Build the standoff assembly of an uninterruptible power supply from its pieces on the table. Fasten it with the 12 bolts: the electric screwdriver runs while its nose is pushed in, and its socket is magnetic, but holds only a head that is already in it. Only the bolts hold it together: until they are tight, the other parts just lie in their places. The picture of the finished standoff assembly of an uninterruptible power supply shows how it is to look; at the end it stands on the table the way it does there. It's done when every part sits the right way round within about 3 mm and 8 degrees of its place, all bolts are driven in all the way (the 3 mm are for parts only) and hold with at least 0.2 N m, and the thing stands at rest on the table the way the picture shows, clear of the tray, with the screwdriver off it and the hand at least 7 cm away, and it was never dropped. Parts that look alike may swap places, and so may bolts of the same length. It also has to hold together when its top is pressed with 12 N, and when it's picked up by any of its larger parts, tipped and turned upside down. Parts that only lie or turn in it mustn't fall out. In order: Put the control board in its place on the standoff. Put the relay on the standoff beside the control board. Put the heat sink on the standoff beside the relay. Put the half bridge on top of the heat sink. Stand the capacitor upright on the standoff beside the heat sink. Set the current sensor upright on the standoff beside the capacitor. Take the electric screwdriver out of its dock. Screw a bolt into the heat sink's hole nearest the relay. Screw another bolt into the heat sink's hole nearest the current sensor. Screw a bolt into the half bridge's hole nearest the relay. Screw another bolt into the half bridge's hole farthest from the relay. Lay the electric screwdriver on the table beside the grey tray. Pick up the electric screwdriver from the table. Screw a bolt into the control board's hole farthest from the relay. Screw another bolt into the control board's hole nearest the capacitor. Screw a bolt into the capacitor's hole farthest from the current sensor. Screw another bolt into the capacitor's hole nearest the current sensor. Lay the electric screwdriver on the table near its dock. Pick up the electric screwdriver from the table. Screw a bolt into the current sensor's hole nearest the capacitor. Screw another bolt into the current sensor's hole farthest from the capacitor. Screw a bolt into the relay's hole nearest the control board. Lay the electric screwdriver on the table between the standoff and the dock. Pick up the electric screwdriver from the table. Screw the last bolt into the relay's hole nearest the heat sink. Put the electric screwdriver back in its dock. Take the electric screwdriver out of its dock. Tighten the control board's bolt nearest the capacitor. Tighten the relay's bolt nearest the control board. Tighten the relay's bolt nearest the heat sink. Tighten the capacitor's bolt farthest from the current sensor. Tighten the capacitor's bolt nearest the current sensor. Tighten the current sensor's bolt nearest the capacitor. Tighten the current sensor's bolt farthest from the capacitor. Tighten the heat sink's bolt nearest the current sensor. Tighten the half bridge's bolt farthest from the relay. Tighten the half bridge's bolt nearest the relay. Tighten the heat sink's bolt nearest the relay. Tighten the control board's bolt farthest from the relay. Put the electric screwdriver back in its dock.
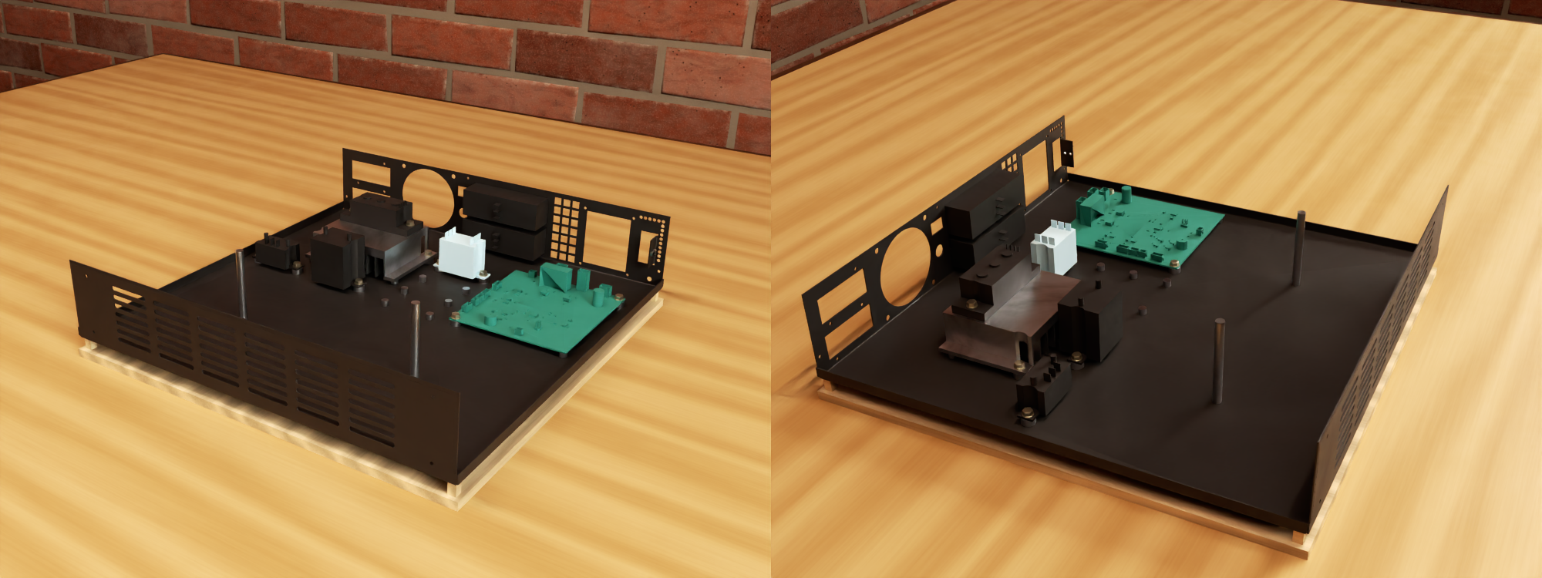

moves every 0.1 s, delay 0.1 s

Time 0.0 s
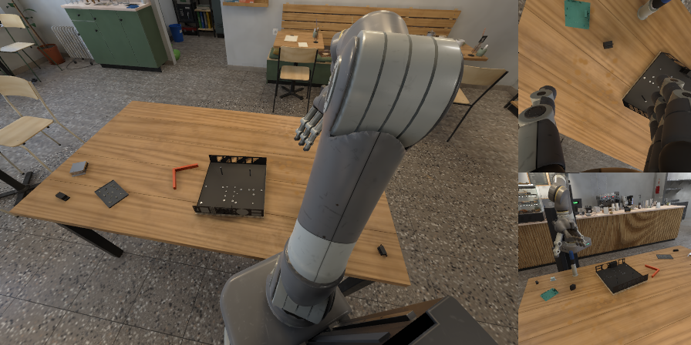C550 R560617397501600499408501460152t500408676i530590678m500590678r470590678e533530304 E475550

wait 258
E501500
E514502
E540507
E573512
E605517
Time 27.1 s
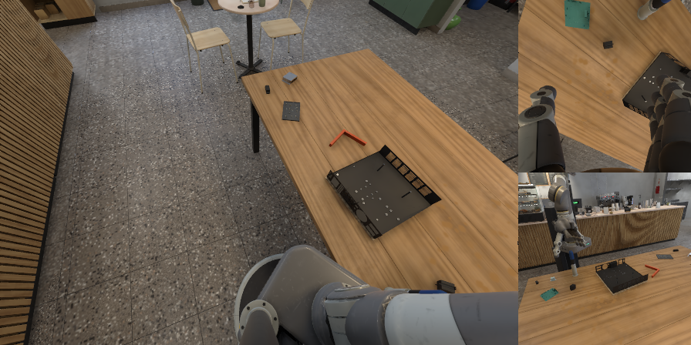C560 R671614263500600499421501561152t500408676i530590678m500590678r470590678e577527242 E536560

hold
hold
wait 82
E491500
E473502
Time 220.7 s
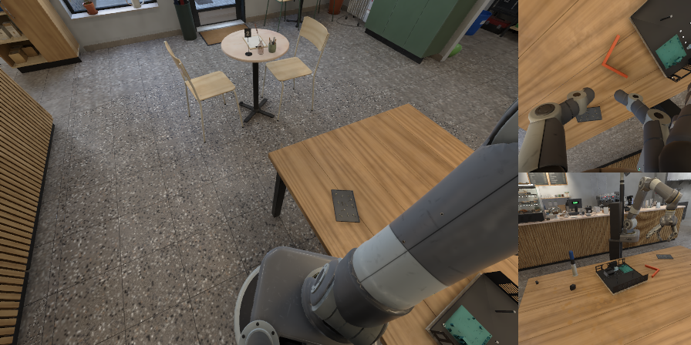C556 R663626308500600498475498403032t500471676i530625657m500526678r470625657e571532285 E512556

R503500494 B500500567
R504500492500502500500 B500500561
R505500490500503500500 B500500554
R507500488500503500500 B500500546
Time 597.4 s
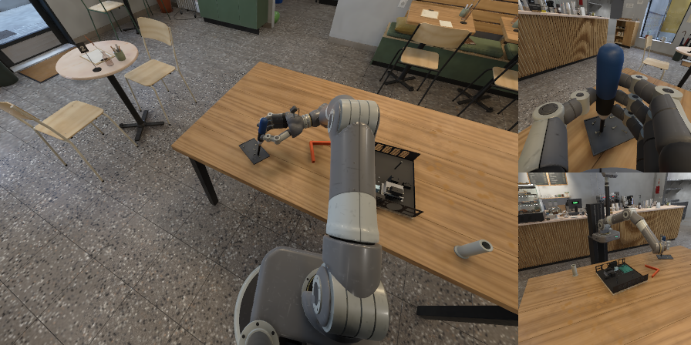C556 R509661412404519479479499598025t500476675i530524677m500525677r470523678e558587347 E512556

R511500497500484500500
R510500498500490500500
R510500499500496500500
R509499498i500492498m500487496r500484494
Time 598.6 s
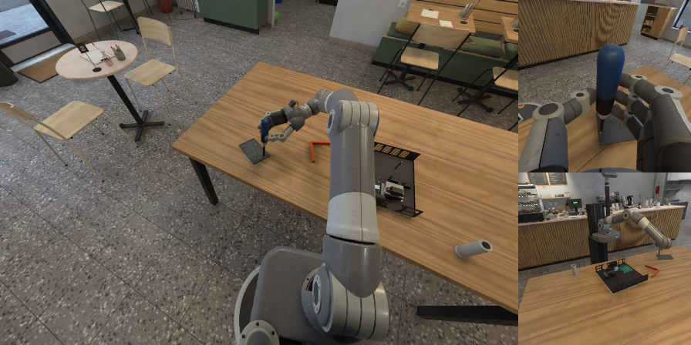C556 R509657408413535464461498592025t500476675i530524677m500525677r470523677e558588347 E512556

R466503482513504476500
R464507482514504475500
R465512484515504474500
R467515486515505475500
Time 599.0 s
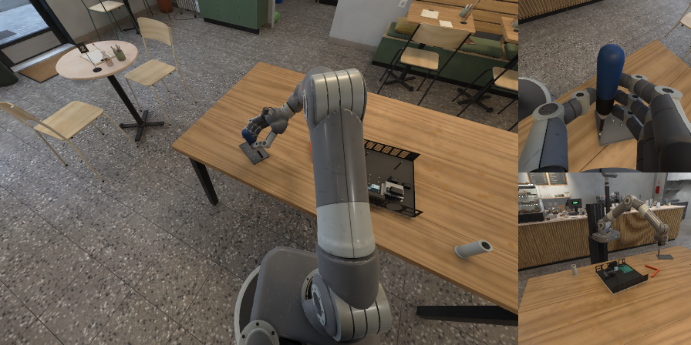C556 R492662400433572482466492594025t500477675i530524677m500525677r470523677e530558329 E512556

R470519488515505476500
R472523489515504477500
R474527490515504477500e462489468
R476529491515505477500e465495473
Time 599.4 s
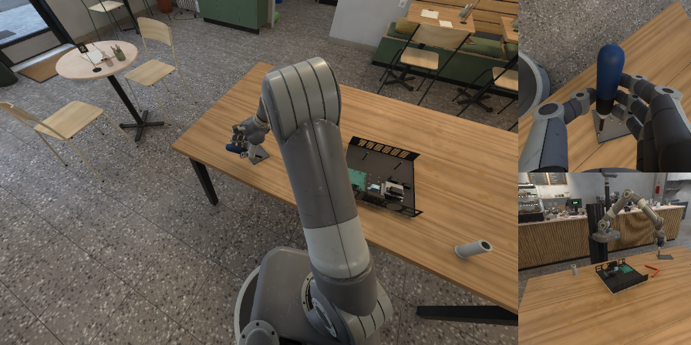C556 R481671396458591501469484594025t500477675i530524677m500525677r470523677e516551317 E512556

R481526494512504482500i500490497
R488521497507502489500
R495516499503500495500r500487496
R499510500501500499500
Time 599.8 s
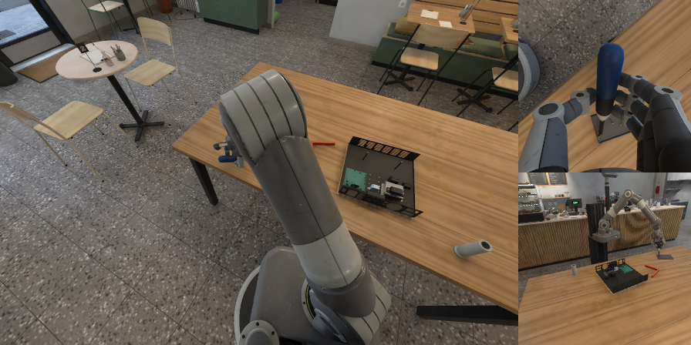C556 R475681394480597517469478592025t500476675i530524678m500525677r470523676e502551308 E512556

R501506500i500489496
R500503500
hold
hold
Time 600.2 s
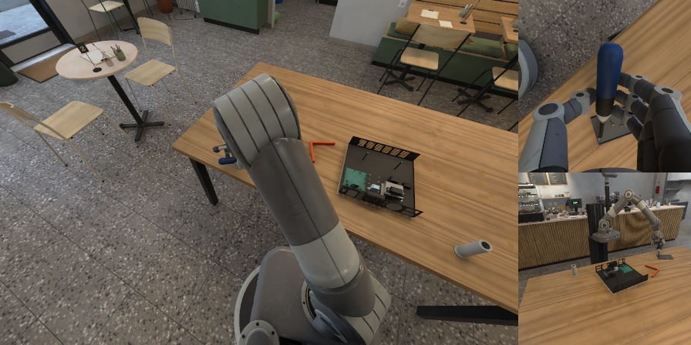C556 R475683394482597518468477592025t500476675i530524678m500525677r470523676e500552308 E512556

hold
hold
hold
Rr500488498
hold
hold
Ri500488495
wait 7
Rr500488498
hold
hold
hold
Ri500487495
Rr500489498
hold
hold
Rm500486495
hold
hold
hold
hold
hold
hold
Ri500487494
hold
hold
Rr500490499
R500501500
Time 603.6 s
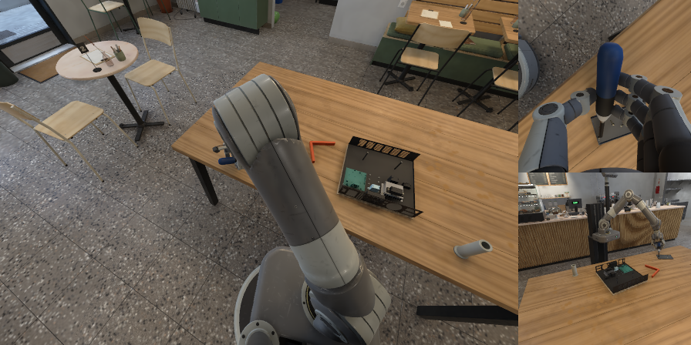C556 R475683394482597518469477592025t500476675i530524678m500525677r470523676e499552308 E512556

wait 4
R500499500
R500497499
R501494499
R502490499499500502500
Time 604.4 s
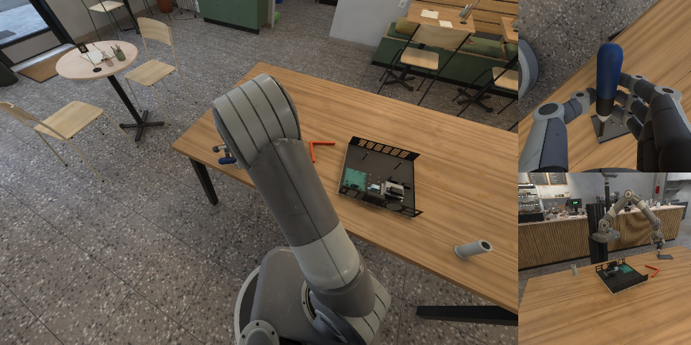C556 R475682394482597518469477592025t500476675i530524678m500525677r470523677e500552308 E512556

R508488499498502501500i500487495
R515489498498505499500
R526492496497508496500i500488496
R537497494496512493500r500489497
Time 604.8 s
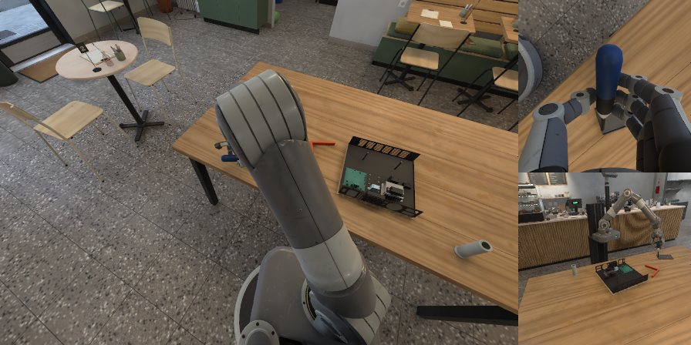C556 R480678393484597516473480594025t500476675i530523677m500525677r470523678e501549306 E512556

R545501494496514491500
R550504494496516490500
R552505494497517489500
R551506494498517489500
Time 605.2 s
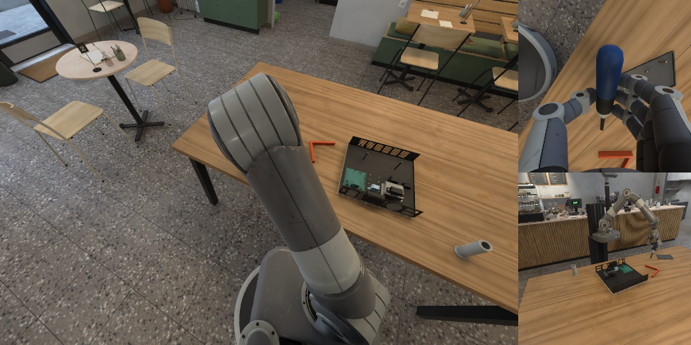C556 R500679390500599512493488599025t500476675i530523677m500525677r470523678e499549304 E512556

R548507494499516489500
R543509494499514490500
R533512495500510492500i500489496
R523515495500507494500e486515506
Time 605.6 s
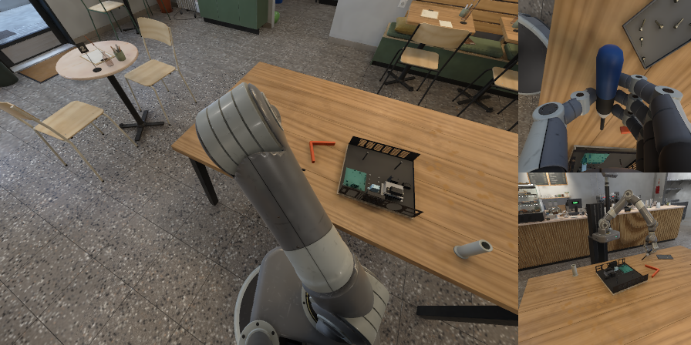C556 R520683387517598508514489598025t500476675i530523677m500525677r470523678e495553305 E512556

R513516497500504496500
R505514500
R501511500
R500507500
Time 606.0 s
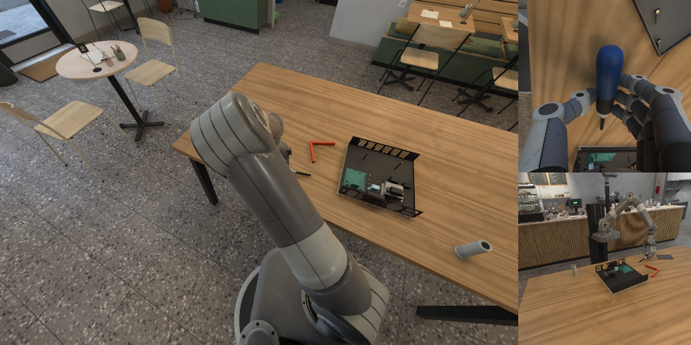C556 R525690386521597507518489598025t500476675i530523676m500525677r470523678e491559308 E512556

R499504500
R499503500
hold
Rr500489497
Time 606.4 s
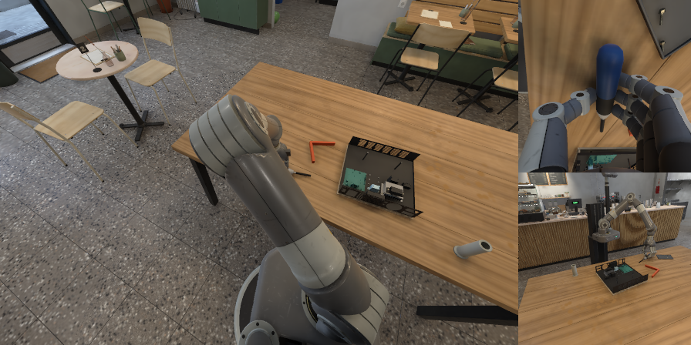C556 R524692386522597507518489598025t500477675i530524677m500525677r470523678e489561310 E512556

hold
R500501500
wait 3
R500502500t500517494i500491498m500489497r500492498
Rt500506498i500497499m500496499r500497499
Rt500499500i500501500m500501500r500501500
R500502500500501502500t500498500i500502500m500502500r500502500
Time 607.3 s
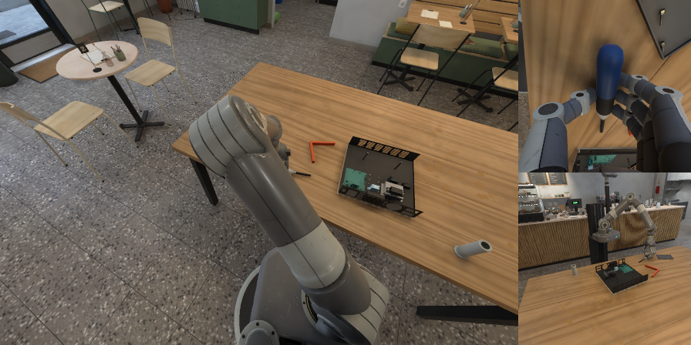C556 R524692386522597507518489598027t500475676i530525677m500526678r470524678e489561310 E512556

R501502500500501503500t500500499i500500499m500500499r500500501
R503501501498501507500t500499499i500500499m500501499r500501500
R504501501496501512500t500493500i500505500m500506500r500506500
R505501502496501513500t500489500i500510500m500510500r500509499
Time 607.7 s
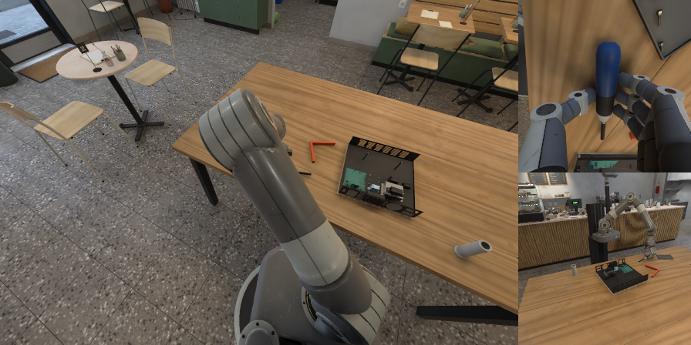C556 R525693387513599504520493598032t500473675i530527677m500528677r470527678e497558314 E512556

R504501501496501512500t500489501i500509501m500508501r500510500
Rt500494501i500503501m500502501r500504500
Rt500498500
R500499500500500501500m500498500
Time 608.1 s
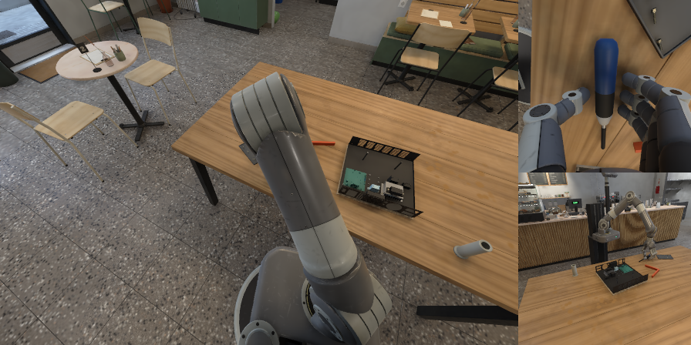C556 R525693387503600501521499598048t500464676i530535678m500535678r470535678e504557317 E512556

Rt500501500r500499500
hold
hold
hold
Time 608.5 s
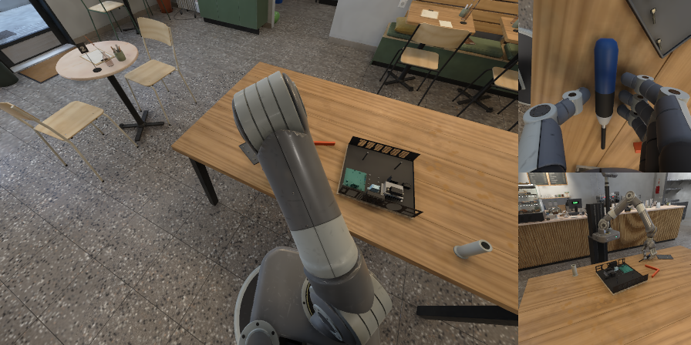C556 R526693387502600501521499598046t500464676i530534678m500534678r470534678e505556318 E512556

R500500500
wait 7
R500501500t500502500i500499500m500499500
R499501501t500506499i500497500m500497500r500497500
R499501502t500511497i500494499m500494499r500494499
R499501501t500513496i500493498m500493498r500493498
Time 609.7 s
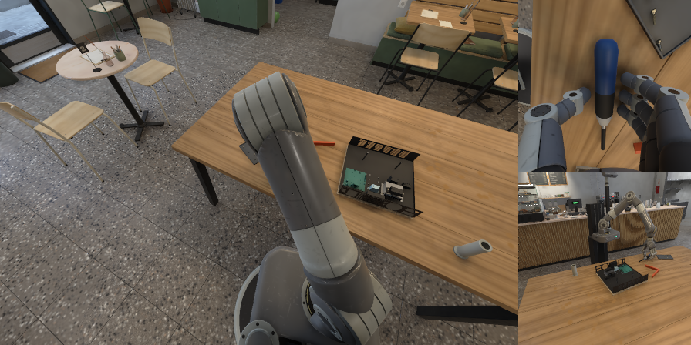C556 R526693387502600501521499598044t500466676i530533678m500533678r470534678e505557318 E512556

Rt500497501i500501500m500501500r500500501
Rt500493502i500503501m500503501r500502501
Rt500490503
Rt500502501i500496500m500496500r500495500
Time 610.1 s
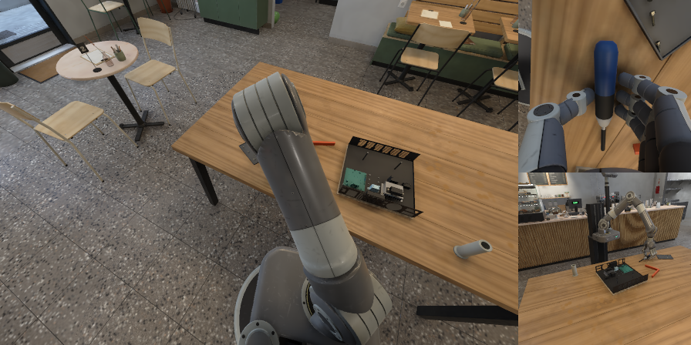C556 R525693387502600501521499598037t500470675i530530678m500530678r470530678e505557318 E512556

Rm500495500r500495500
Ri500495500r500495500
Rt500505500i500495500m500495500r500495500
Rt500505500i500496500m500495500r500495500
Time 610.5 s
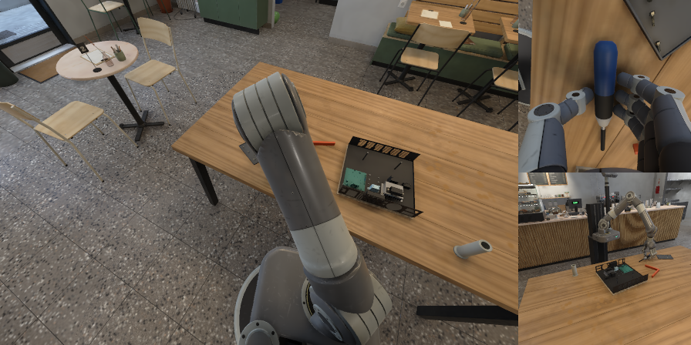C556 R525693387502600501521499598034t500470676i530527678m500527678r470527678e505557318 E512556

Rt500505500i500495500m500495500r500499500
Rt500501500i500495500m500501500r500501500
Rt500506498i500498499m500497499r500496499
Rt500516494i500494497m500492497r500490497
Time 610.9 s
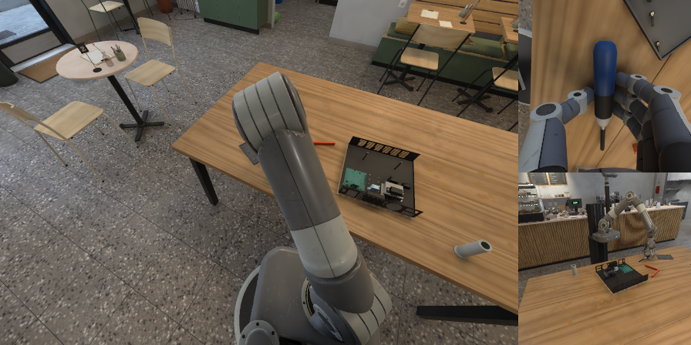C556 R525693388502600500521499598029t500471676i530523678m500524678r470525679e505557318 E512556

Rt500525490i500489496m500487496r500486496
Rt500526489i500487495m500486495r500486495
Rt500525490i500487496r500486495
hold
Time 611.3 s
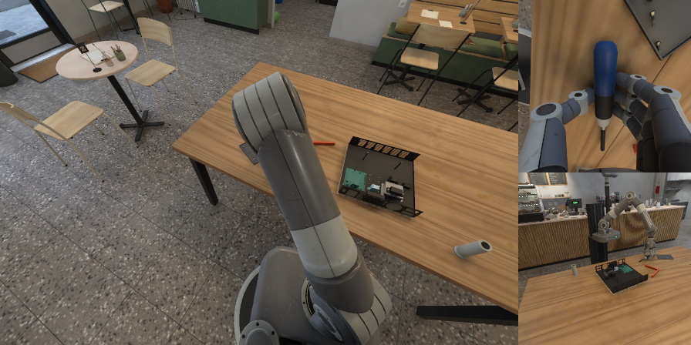C556 R525693387502600501521499598026t500474675i530523677m500523678r470524678e505557318 E512556

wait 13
Rt500524491
hold
hold
hold
hold
hold
hold
Rr500485495
hold
hold
R500498500
R501495500
R500488500
R499480500500500501500
R499471501500499503500
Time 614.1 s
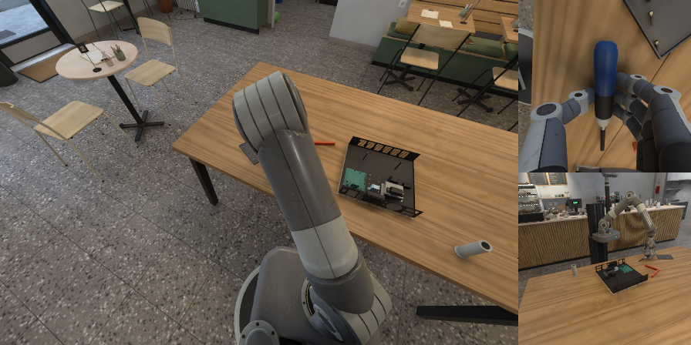C556 R525691387502600501521499598026t500474675i530523678m500523678r470524678e505556317 E512556

R499464503500499506500
R498457505500499510500e522480487
R497453506500499513500
R496450507500499514500
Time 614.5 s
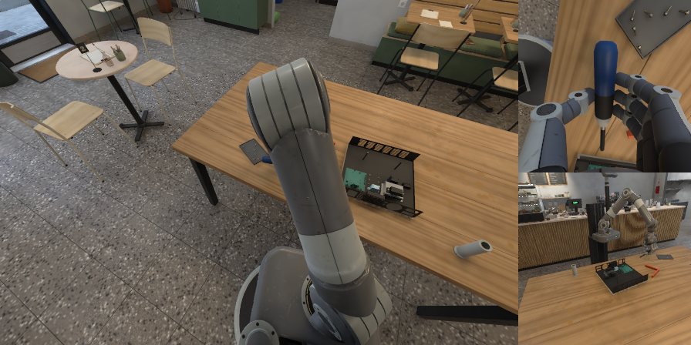C556 R524676389493600501520500598026t500474675i530523678m500523678r470524678e512548311 E512556

R495448507500498516500
R494449508500498517500
R495452508499498518500
R494461508499498520500
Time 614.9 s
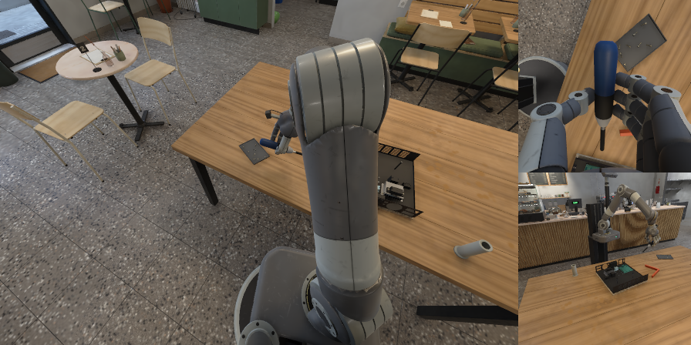C556 R522654392470595502517504598026t500474675i530523678m500523678r470524678e525540306 E512556

R493472510500498523500
R491483513501498527500e521511522
R491492515502497530500
R491500515502497532500
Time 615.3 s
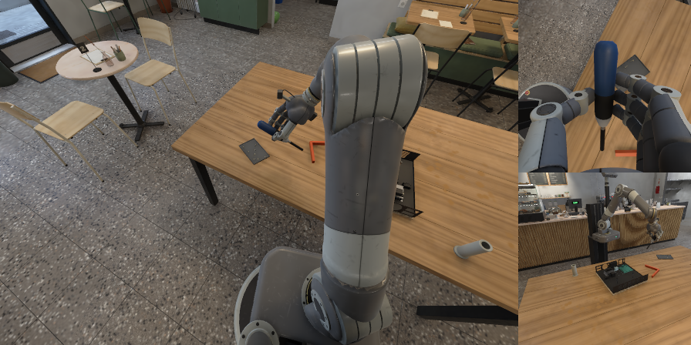C556 R518641396440580501512508599026t500474675i530523678m500523678r470524678e534541311 E512556

R490503515502498533500t500523491
R490511514502499533500
R489520514503499532500
R490526513503500530500
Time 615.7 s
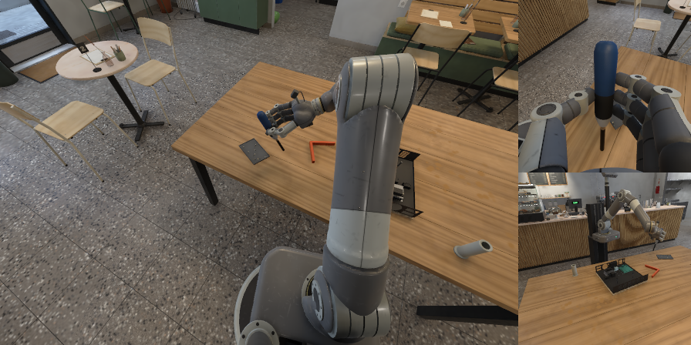C556 R513642402410544500503508600026t500474675i530523678m500523678r470524678e548554327 E512556

R491529511502500526500
R493526508501501519500e519547526
R496520505501501513500
R497511502501501507500i500486495
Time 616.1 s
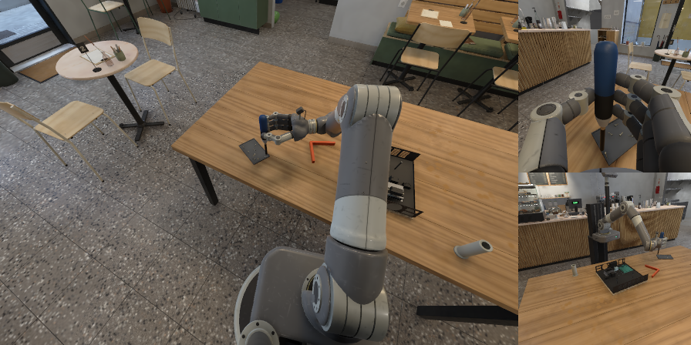C556 R509654407400506500500505600026t500474675i530523678m500523678r470524678e561579342 E512556

R499504500500501503500
hold
hold
hold
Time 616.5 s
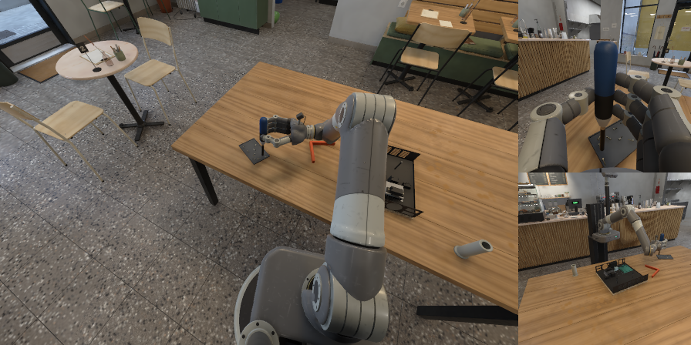C556 R509656408400502501501504600026t500474675i530523677m500523678r470524678e562580343 E512556

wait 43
Rt500523492
hold
hold
hold
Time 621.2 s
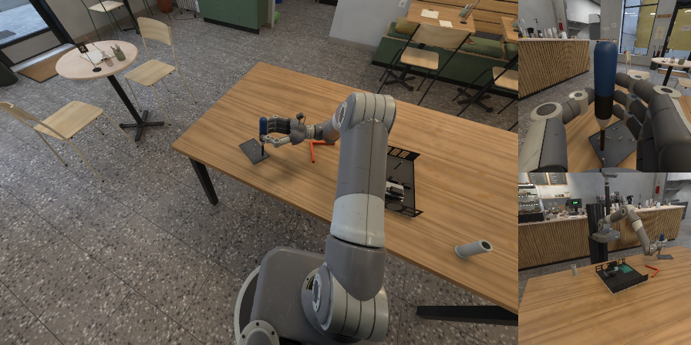C556 R509656408400502501501504600026t500474675i530523677m500523677r470523678e562580343 E512556

Rt500523491
hold
hold
hold
hold
hold
hold
hold
hold
hold
hold
hold
hold
hold
hold
hold
hold
hold
hold
hold
hold
hold
hold
hold
hold
hold
hold
hold
hold
hold
Rm500487496
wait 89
Ri500486495
hold
hold
hold
hold
hold
hold
hold
hold
hold
hold
R501499500
R502499501
R502498502501499500500
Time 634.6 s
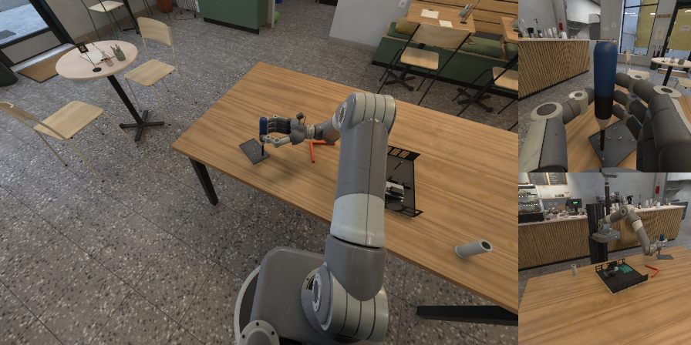C556 R509656408400502501501504600026t500474676i530522677m500523677r470523678e562580343 E512556

R502498501
hold
R501499500
hold
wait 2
